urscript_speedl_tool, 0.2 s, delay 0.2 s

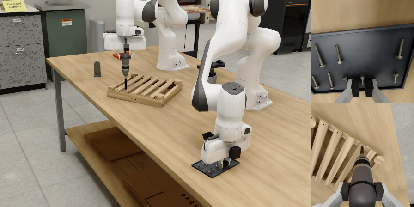R -134 429 1616, 0 100 0, -99 0 -13, 35. L 255 641 1015, 0 100 0, 82 0 57, 9. Camera 658, 1 38 92, 100 -3 0

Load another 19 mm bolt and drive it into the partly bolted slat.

speedl(in_tool([0.001, 0.000, 0.017, 0.00, 0.00, 0.00]), a=5) # right
rq_move(255) # right
speedl(in_tool([0.000, 0.000, 0.000, 0.00, 0.00, 0.00]), a=5) # left
rq_move(225) # left
